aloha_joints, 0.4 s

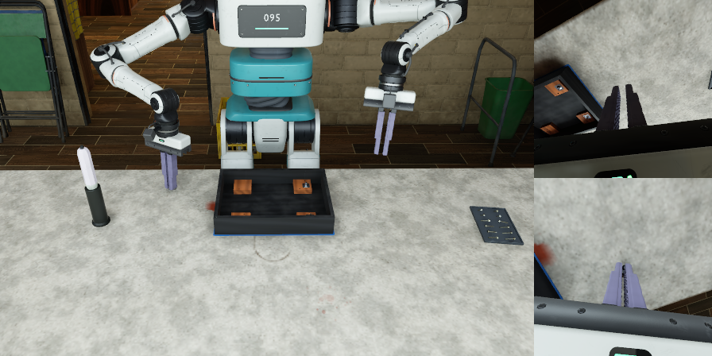R joints 52 59 -68 109 -116 84 -103, 430 -303 21, 7 -4 -100, -50 -87 0, 5. L joints 116 67 -124 119 85 -64 36, 454 298 149, 26 -7 -96, 26 96 0, 12. Torso joints 349. Base. Camera 1538 -31 781, -83 1 -56, 1 100 0
[2.032, 1.177, -2.163, 2.071, 1.485, -1.120, 0.621, 0.09, 0.913, 1.027, -1.193, 1.894, -2.025, 1.467, -1.791, 0.04, 0.349, 0.000, 0.000, 0.000]

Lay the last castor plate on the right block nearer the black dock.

[2.032, 1.177, -2.163, 2.071, 1.485, -1.120, 0.622, 0.09, 0.991, 0.982, -1.147, 1.900, -1.965, 1.601, -1.634, 0.04, 0.349, 0.000, 0.000, 0.000]
